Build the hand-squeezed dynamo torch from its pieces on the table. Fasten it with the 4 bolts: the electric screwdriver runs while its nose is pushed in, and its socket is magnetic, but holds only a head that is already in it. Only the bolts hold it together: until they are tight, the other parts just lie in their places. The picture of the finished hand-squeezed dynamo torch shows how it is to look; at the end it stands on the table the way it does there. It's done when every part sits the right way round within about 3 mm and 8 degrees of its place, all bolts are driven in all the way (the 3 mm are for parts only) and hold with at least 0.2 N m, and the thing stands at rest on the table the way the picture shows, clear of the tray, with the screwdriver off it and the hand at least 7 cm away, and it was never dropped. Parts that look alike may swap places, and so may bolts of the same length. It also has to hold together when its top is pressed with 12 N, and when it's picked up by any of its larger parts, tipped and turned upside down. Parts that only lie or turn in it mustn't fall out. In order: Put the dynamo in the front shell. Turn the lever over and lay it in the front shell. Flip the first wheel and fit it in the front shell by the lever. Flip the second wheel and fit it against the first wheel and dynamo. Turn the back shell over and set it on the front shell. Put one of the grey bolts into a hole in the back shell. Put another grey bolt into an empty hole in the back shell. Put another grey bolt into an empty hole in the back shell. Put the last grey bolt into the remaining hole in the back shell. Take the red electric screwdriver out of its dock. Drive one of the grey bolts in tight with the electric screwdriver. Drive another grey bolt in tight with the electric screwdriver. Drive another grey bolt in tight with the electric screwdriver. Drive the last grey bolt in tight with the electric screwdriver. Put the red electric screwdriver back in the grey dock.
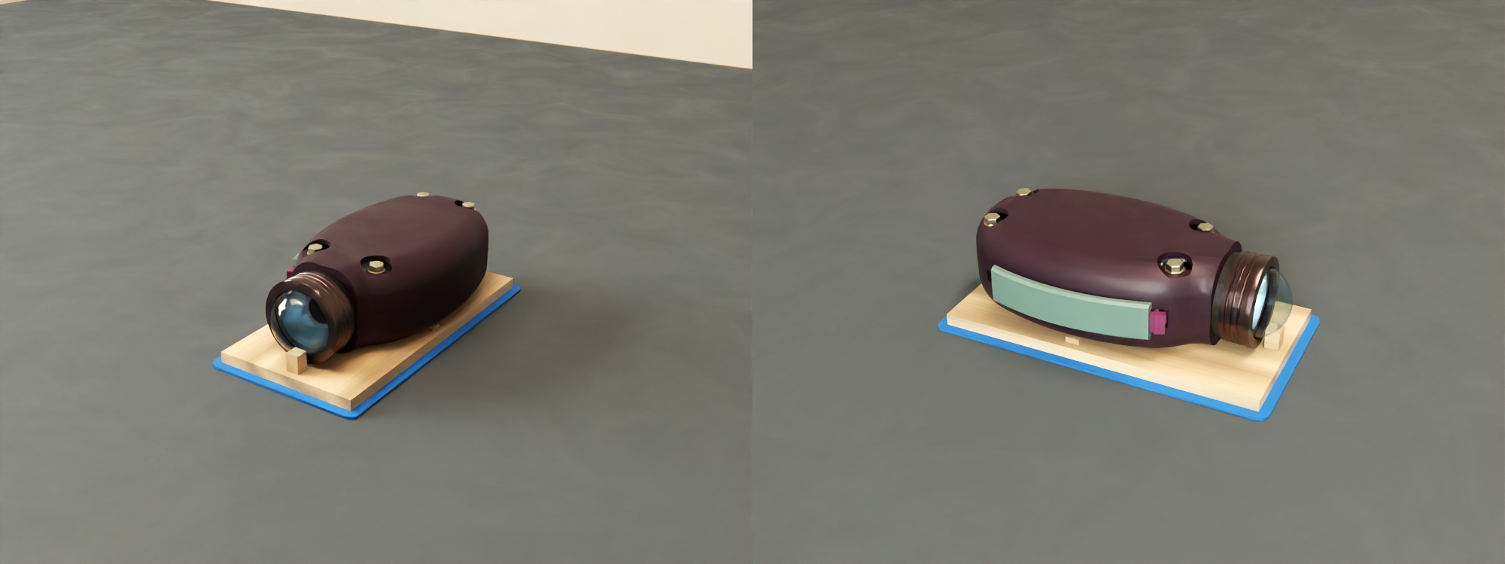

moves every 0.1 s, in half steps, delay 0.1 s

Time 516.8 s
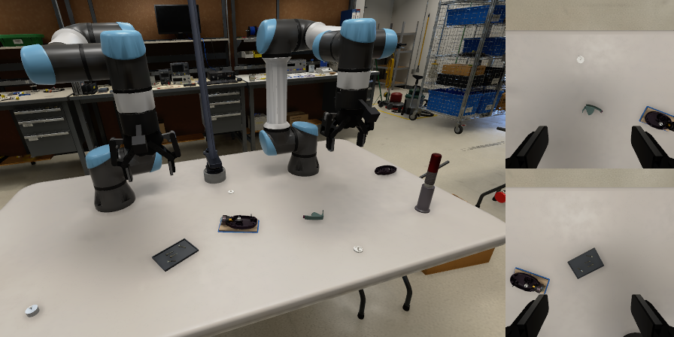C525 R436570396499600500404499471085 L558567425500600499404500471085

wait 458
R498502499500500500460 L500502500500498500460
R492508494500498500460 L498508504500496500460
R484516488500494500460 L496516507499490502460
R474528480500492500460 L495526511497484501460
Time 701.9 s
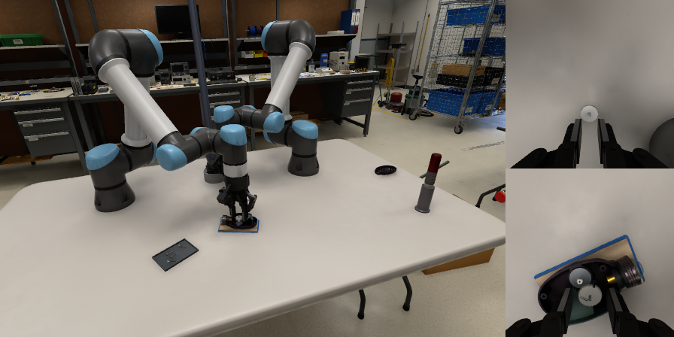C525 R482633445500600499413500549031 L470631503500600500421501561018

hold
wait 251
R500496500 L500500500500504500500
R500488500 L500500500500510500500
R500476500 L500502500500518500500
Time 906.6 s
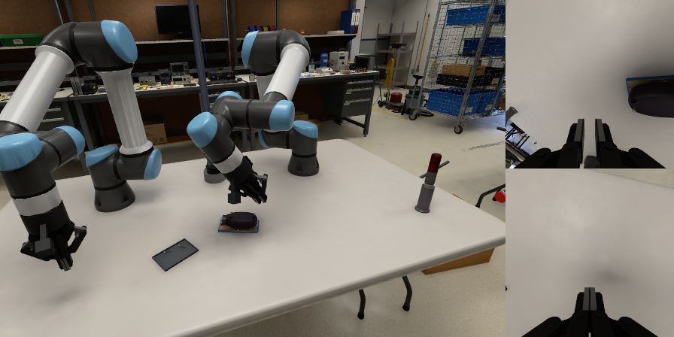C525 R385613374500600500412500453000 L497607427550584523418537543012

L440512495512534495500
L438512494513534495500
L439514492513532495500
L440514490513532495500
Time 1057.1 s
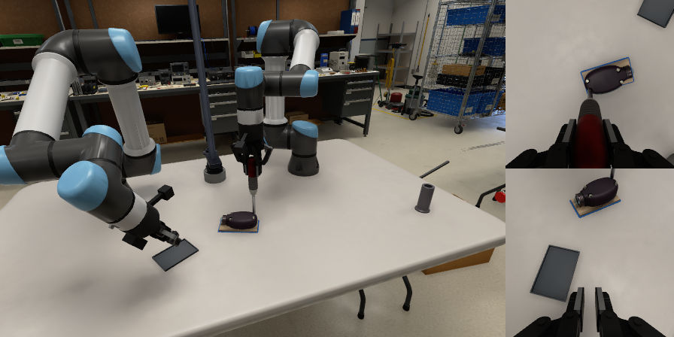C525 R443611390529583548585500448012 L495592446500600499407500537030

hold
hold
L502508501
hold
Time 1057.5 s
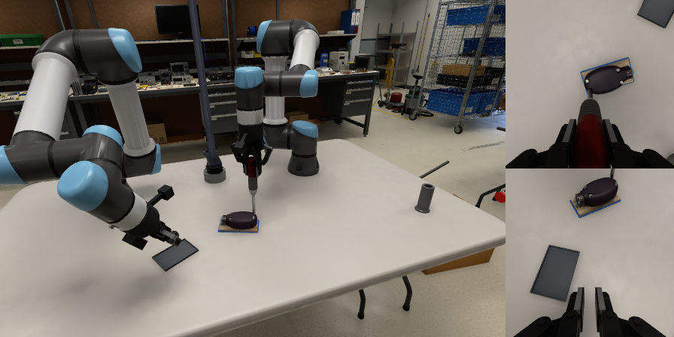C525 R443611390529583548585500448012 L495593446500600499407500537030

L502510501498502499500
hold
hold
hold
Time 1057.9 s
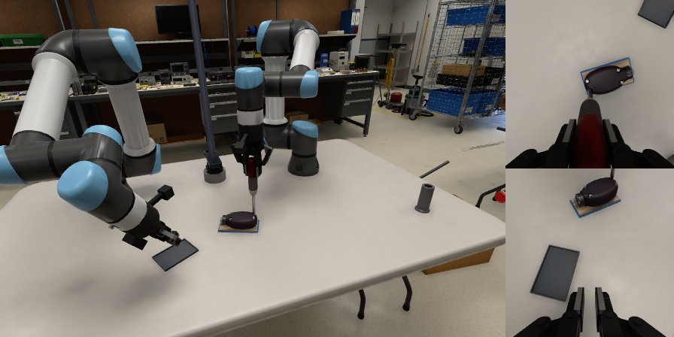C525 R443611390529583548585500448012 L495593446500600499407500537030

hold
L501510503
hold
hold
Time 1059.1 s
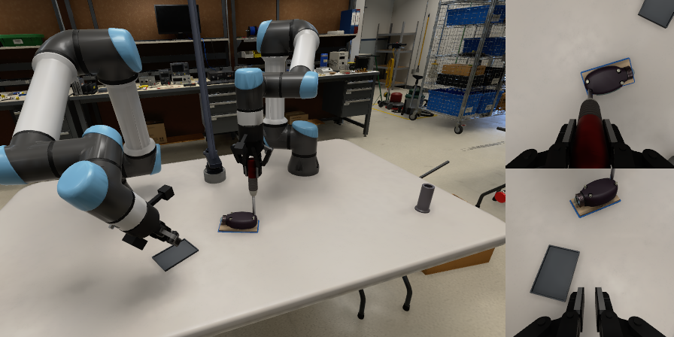C525 R443611390529583548585500448012 L495593446500600499407500537030

L499510502
hold
L499512502
hold
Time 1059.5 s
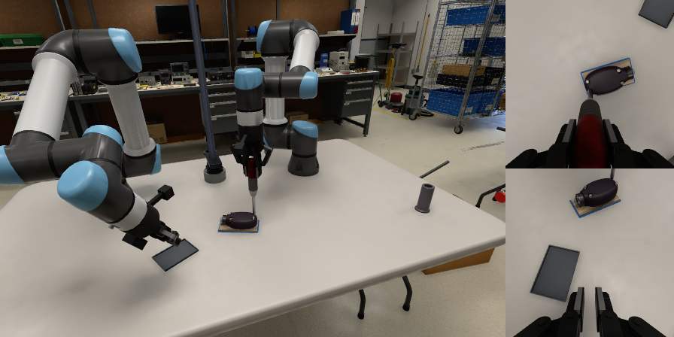C525 R443611390529583548585500448012 L495594446500600499407501537030

hold
hold
hold
hold
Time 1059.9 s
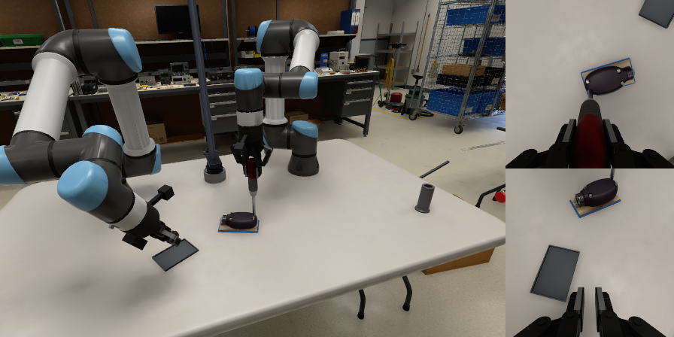C525 R443611390529583548585500448012 L495594446500600499407501537030

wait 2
L502508501
L502502501
L501498503500498500500
L501498503500496500500
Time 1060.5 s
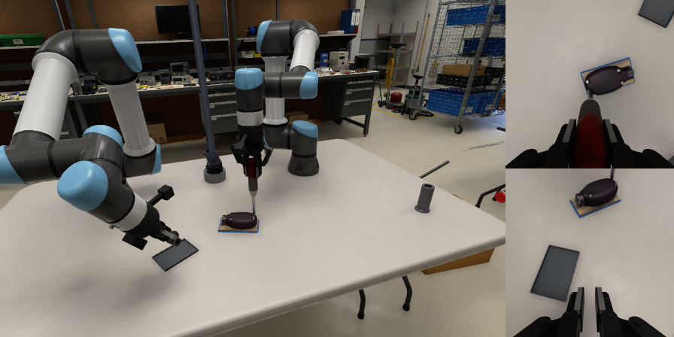C525 R443611390529583548585500448012 L495593446500600499407501537030

L499498502500496500500
L500498500500496500500
L500498500500496500500
L500496500500496500500
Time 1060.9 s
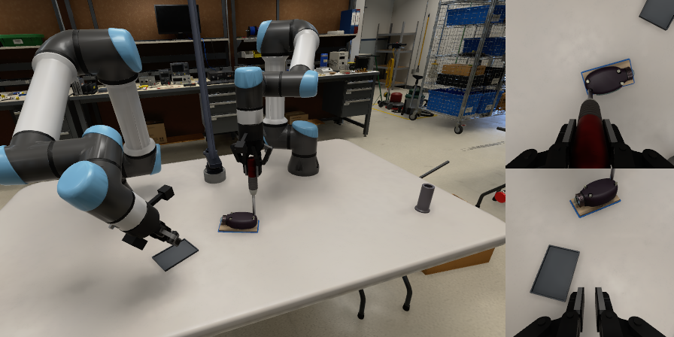C525 R443611390529583548585500448012 L495593446500600498406501535030

L500494500500496500500
hold
L500492500
L500492500
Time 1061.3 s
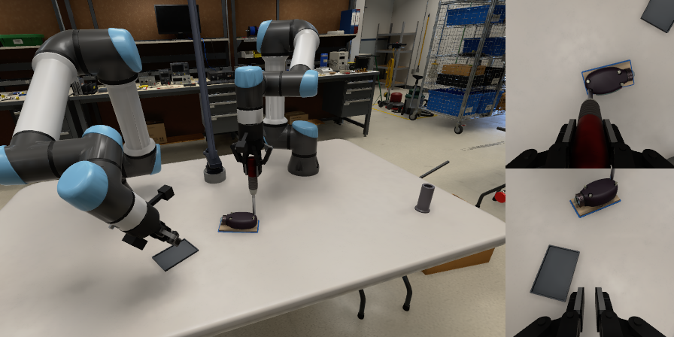C525 R443611390529583548585500448012 L495592446500600498405501532030

L500494500
hold
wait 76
L500496500
L500492500
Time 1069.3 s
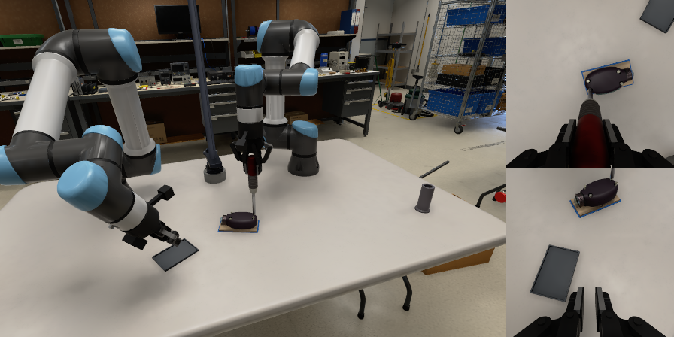C525 R443611390529583548585500448012 L495591446500600498405501533030

L500486496500502500500
L497482487500504500500
L497484479500506500500
L497492474500506500500
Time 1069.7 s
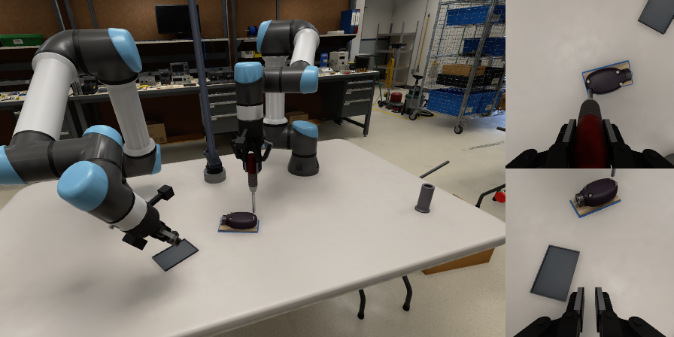C525 R443611390529583548585500448012 L494588444500600498406501535030

L497500479500506500500
L499504488
hold
hold
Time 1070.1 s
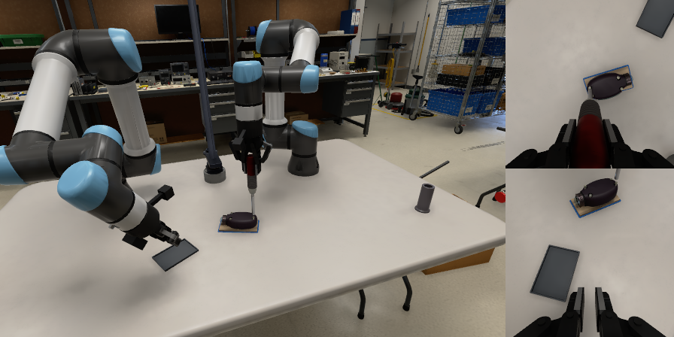C525 R443611390529583548585500448012 L494589441500600498407501538030

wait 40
L500500500
L499502497
L500504496
L501504498
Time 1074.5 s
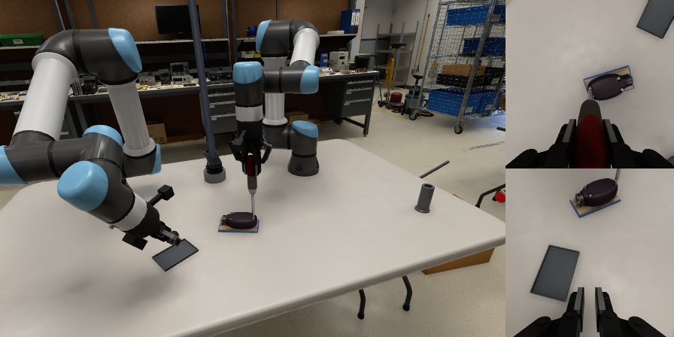C525 R443611390529583548585500448012 L494589440500600498407501538030

L500504500
L500504500
L500506500
L500506500
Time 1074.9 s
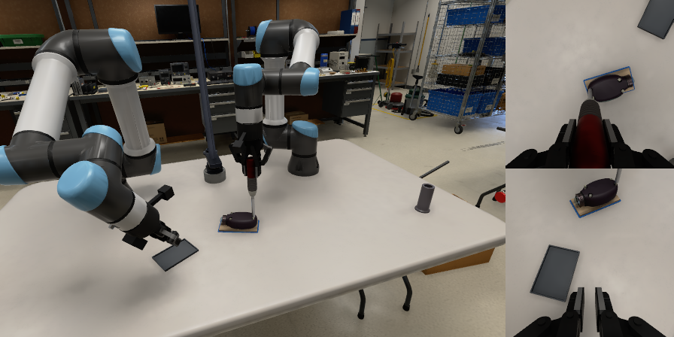C525 R443611390529583548585500448012 L494590440500600498407501538030

L500508500
L500510500
L500512500
L502512501
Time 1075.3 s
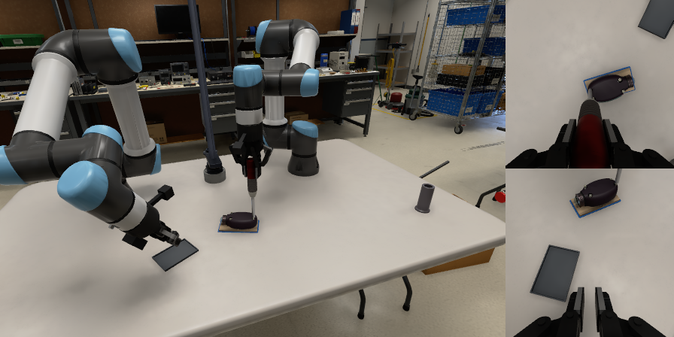C525 R443611390529583548585500448012 L494591440500600499407501538030

L502512501
L502512501
hold
hold
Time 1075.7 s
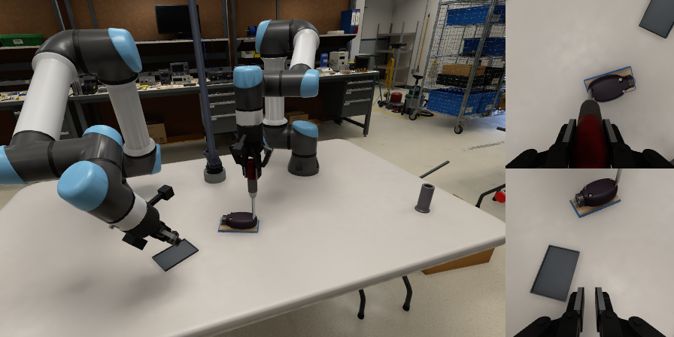C525 R443611390529583548585500448012 L494592440500600498407501538030

hold
hold
hold
hold
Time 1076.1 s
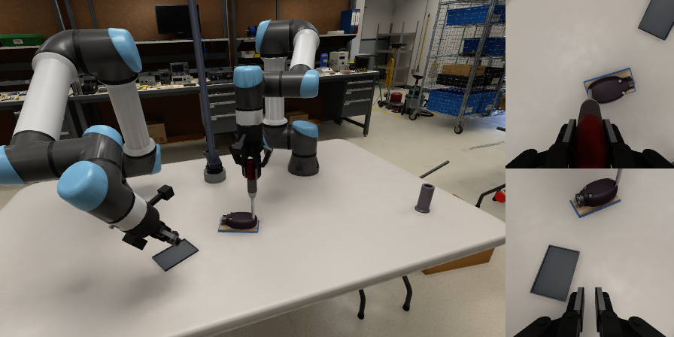C525 R443611390529583548585500448012 L494592440499600497407500538030

L504512497
hold
hold
hold
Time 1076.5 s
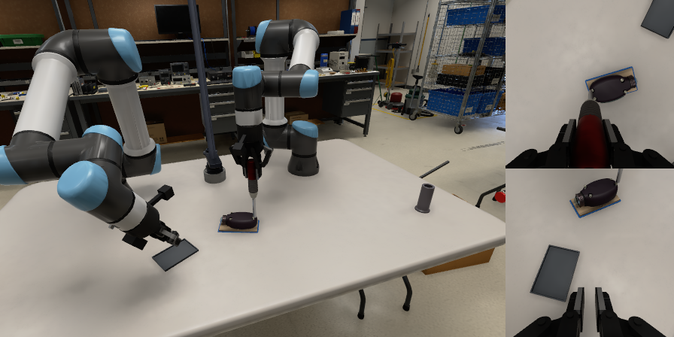C525 R443611390529583548585500448012 L495592440502600497407502538030

L502514505
L504514502504500496500
hold
hold
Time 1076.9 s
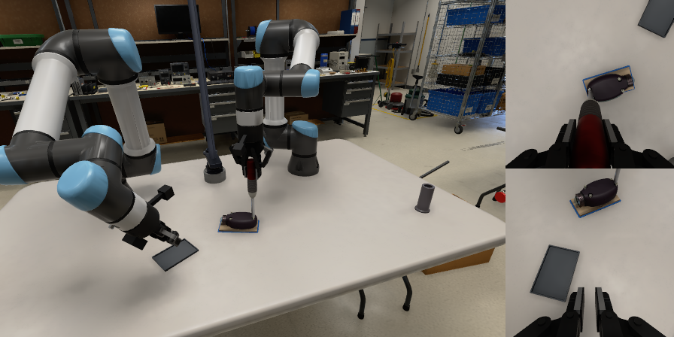C525 R443611390529583548585500448012 L494592440501600500407501538030

L498516504
hold
hold
hold
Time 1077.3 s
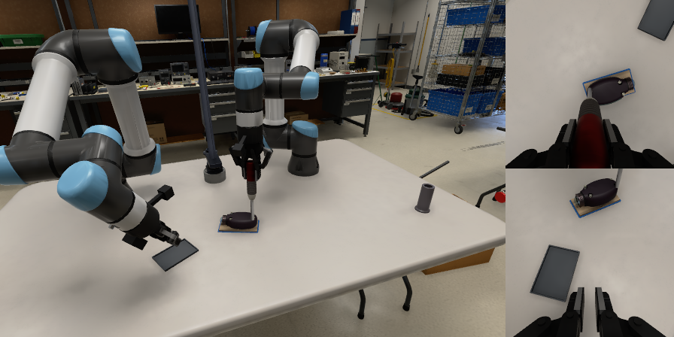C525 R443611390529583548585500448012 L494593439500600497407501538030

hold
L498506504
L498508504
hold
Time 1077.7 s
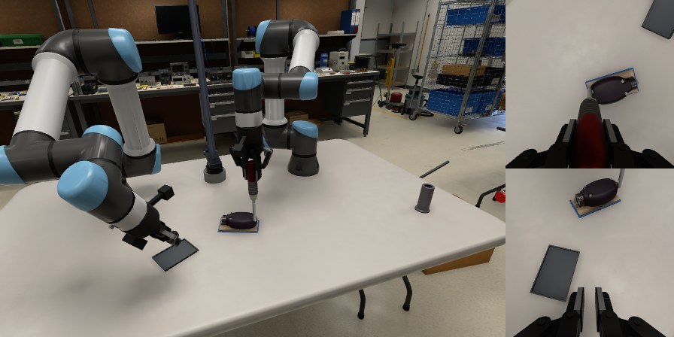C525 R443611390529583548585500448012 L494593440502600497407503538030

hold
hold
L498504504
hold
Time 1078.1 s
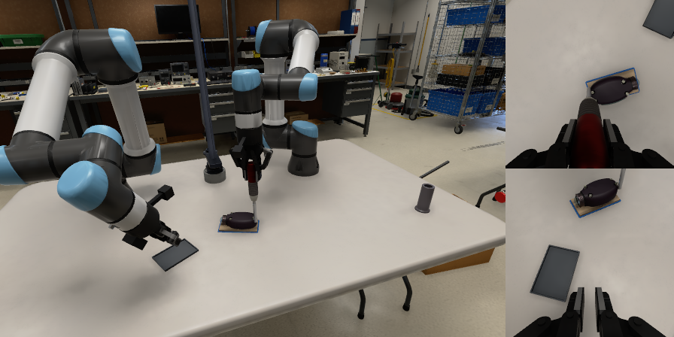C525 R443611390529583548585500448012 L495594440502600497407503538030

L498504504505500503500
hold
hold
L498502504
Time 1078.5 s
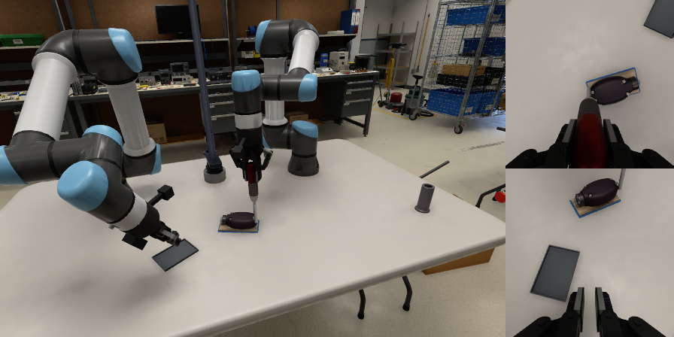C525 R443611390529583548585500448012 L495594440503600497407504538030

hold
L498504504
hold
hold
hold
hold
L498506504
hold
hold
L498506504
hold
hold
hold
hold
hold
hold
hold
hold
hold
hold
hold
hold
hold
hold
hold
hold
hold
hold
L498508504
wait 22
L498508504
hold
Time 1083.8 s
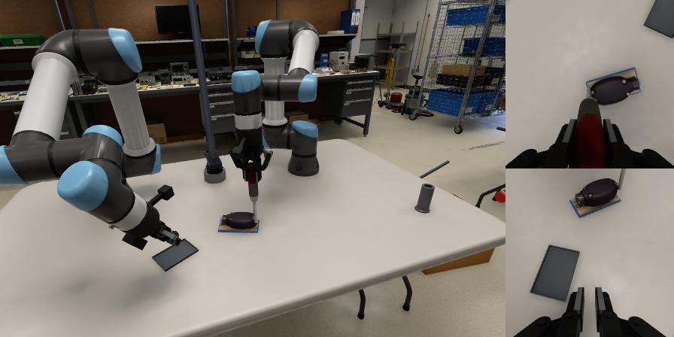C525 R443611390529583548585500448012 L495594440503600497407504538030

hold
hold
hold
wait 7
L496498503
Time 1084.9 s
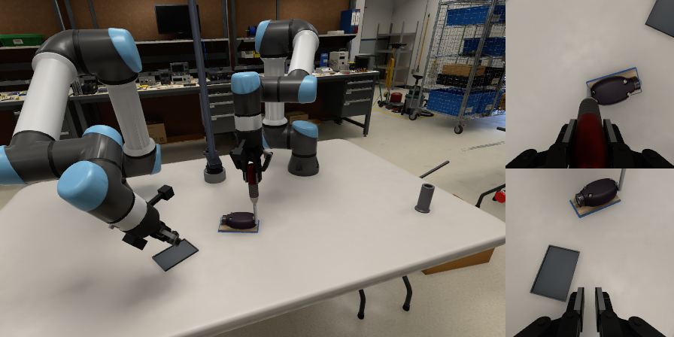C525 R443611390529583548585500448012 L495595440503600497407504538030

L496492503
L498488504
L498488504504498504500
L496490503504496504500
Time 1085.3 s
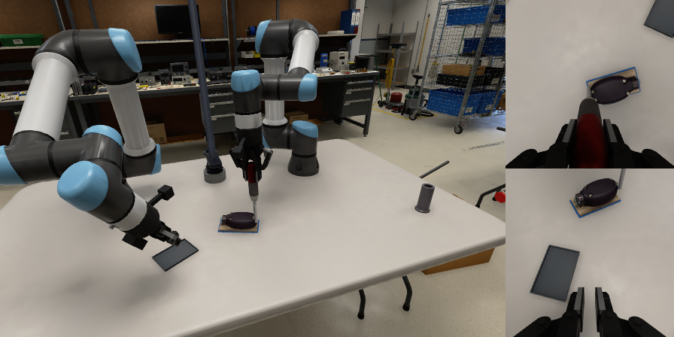C525 R443611390529583548585500448012 L495594440503600497407504538030

L497492501503494504500
hold
L500496500503496504500
L499496502502496501500
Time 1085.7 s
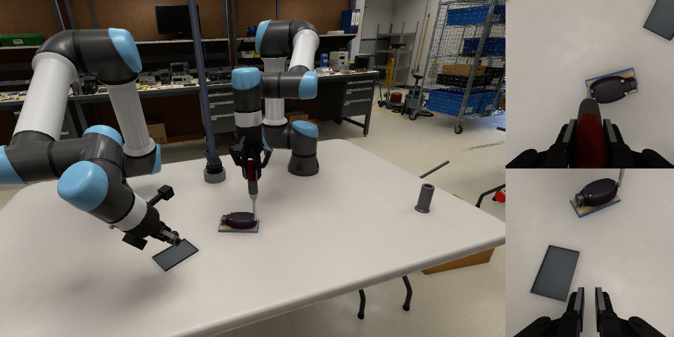C525 R443611390529583548585500448012 L494592440502600498406502534030

L499496502502496501500
L499494502
L500494500
L499494502
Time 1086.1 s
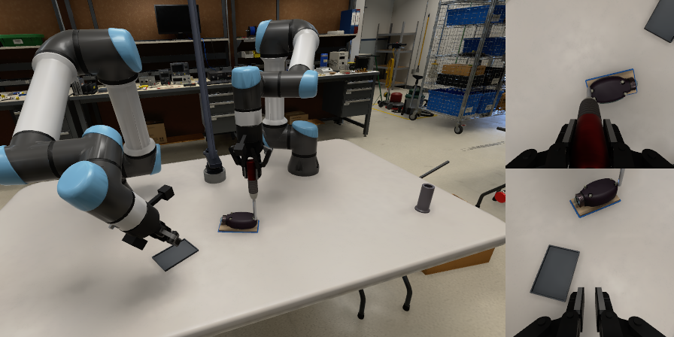C525 R443611390529583548585500448012 L494592440502600498405502532030

L500496500
hold
hold
hold
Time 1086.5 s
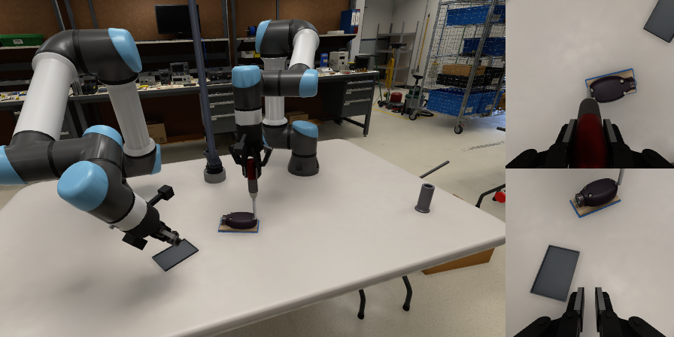C525 R443611390529583548585500448012 L494591440502600498405502532030

hold
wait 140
L500496500
L501494498
L503488499501502503500
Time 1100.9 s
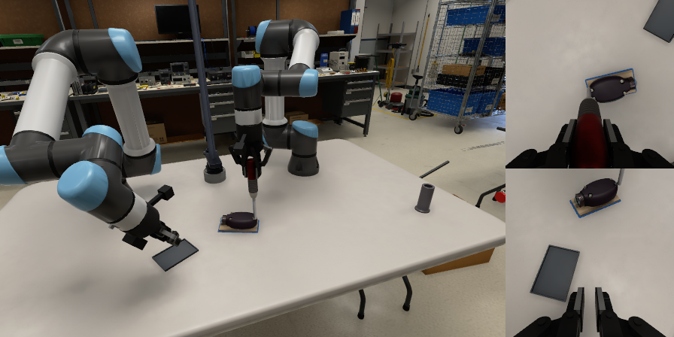C525 R443611390529583548585500448012 L494591440502600499405502532030

L502486501499504502500
L499486502499506502500
L496492503499506502500
L496496503499506502500
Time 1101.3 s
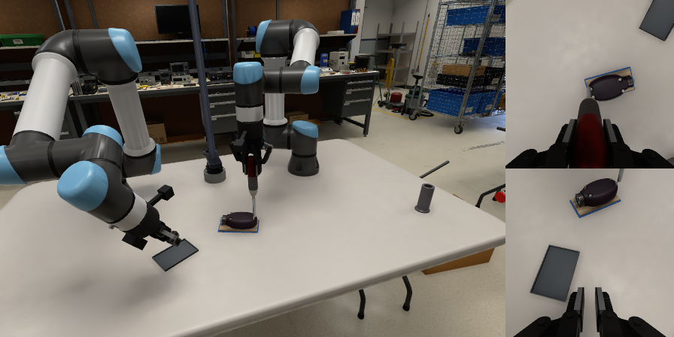C525 R443611390529583548585500448012 L494589440500600498407500536030

hold
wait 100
L500500500
L500500500502500501500
L500502500
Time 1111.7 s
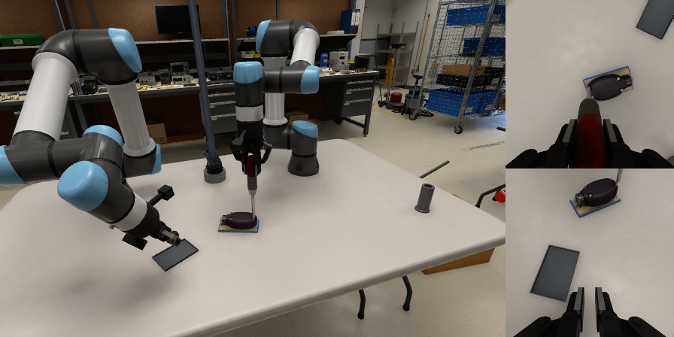C525 R443611390529583548585500448012 L494589440499600499407500537030

L502500501502500501500
L502500501
L500498500
hold
hold
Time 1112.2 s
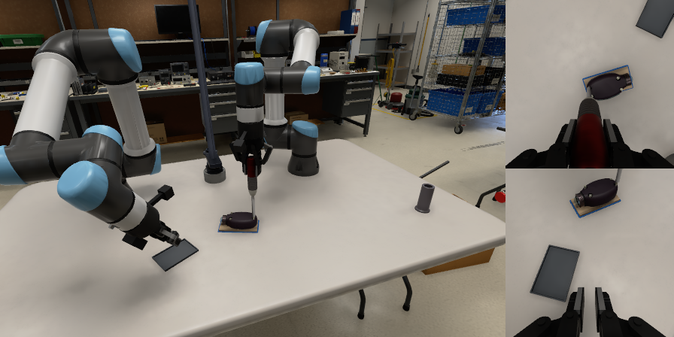C525 R443611390529583548585500448012 L494589441499600500407499537030

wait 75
L501500503
L501502503
hold
L500500500
hold
